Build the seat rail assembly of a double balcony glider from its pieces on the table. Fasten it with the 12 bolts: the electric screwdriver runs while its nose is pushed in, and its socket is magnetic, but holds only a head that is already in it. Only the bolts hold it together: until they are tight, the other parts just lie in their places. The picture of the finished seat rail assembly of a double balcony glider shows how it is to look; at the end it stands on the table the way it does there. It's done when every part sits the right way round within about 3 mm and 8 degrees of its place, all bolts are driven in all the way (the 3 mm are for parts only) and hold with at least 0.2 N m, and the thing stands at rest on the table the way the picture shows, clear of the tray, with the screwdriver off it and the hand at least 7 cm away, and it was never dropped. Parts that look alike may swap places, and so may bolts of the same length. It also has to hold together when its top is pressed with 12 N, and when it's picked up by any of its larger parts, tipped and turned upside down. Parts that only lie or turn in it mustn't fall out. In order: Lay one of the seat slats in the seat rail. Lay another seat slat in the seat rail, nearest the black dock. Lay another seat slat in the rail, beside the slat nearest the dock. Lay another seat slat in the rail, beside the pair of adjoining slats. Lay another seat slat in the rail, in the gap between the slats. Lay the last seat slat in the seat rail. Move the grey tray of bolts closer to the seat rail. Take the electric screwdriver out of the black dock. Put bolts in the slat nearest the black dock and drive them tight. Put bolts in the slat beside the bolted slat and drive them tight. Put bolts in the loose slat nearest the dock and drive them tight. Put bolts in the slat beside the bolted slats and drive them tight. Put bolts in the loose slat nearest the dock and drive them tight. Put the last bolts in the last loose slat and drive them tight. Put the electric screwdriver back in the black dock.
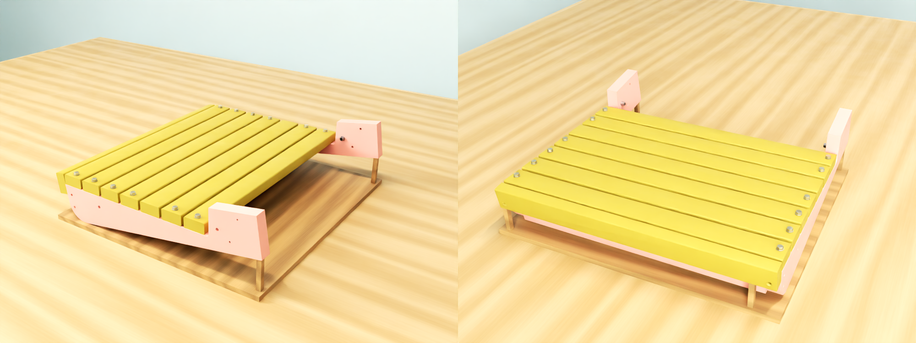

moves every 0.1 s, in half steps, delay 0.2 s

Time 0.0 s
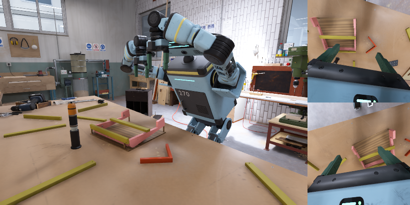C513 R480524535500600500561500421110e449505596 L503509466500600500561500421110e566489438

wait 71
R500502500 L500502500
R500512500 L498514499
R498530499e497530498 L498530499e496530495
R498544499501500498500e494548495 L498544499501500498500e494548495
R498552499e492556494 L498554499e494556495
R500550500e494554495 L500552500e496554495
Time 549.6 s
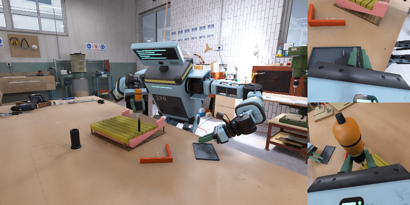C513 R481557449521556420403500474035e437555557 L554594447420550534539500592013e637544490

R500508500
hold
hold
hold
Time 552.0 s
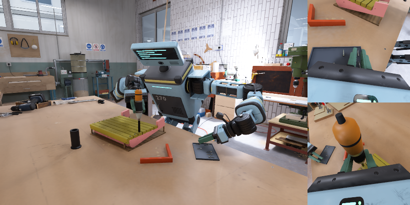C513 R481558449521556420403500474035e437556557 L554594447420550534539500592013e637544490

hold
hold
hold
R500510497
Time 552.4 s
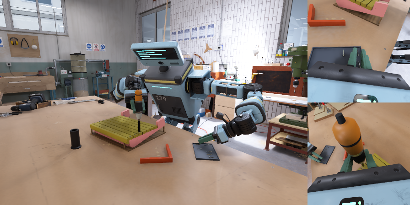C513 R481558449521556420403499474035e437556557 L554594447420550534539500592013e637544490

hold
R500510500
R500510500
hold
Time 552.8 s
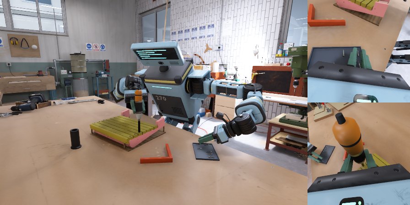C513 R481558449521556420403500474035e437556557 L554594447420550534539500592013e637544490

hold
hold
R500512497
hold
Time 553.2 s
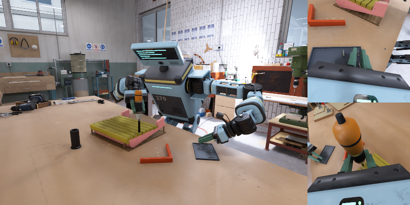C513 R481558449521556420403500474035e437556557 L554594447420550534539500592013e637544490

R500510500
hold
hold
hold
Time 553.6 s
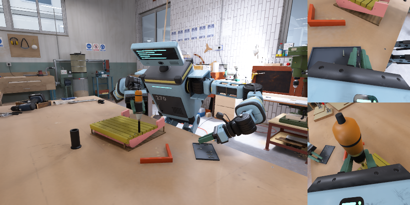C513 R481559449521555420403499474035e437557557 L554594447420550534539500592013e637544490

R500510497
hold
hold
R500510500
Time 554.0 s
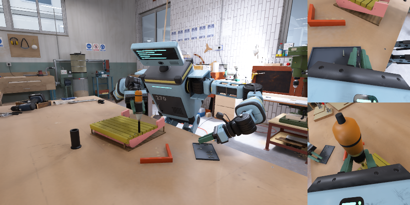C513 R481559449522556420404499473035e437556557 L554594447420550534539500592013e637544490

hold
Re507510498
hold
hold
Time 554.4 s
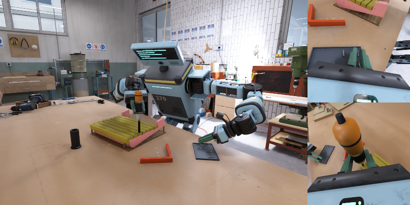C513 R481559449521555420403499474035e437557557 L554594447420550534539500592013e637544490

hold
R498506499
R500492500
R499478502503502500500
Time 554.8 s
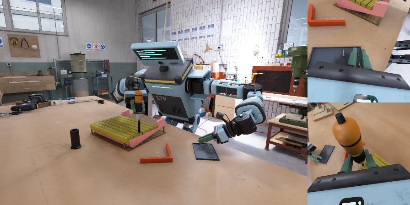C513 R481559449521556420403499474035e438558557 L554594447420550534539500592013e637544490

R495470504503504500500
R485458513500506500500
R466470532499516502500
R444480543498526499500
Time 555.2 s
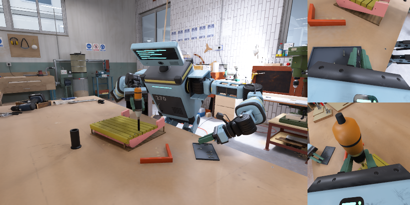C513 R480553450519557420403500477035e437554557 L554594447420550534539500592013e637544490

R430486552498530499500
R425488556500532500500
R422492556500534500500
R421494558500536500500
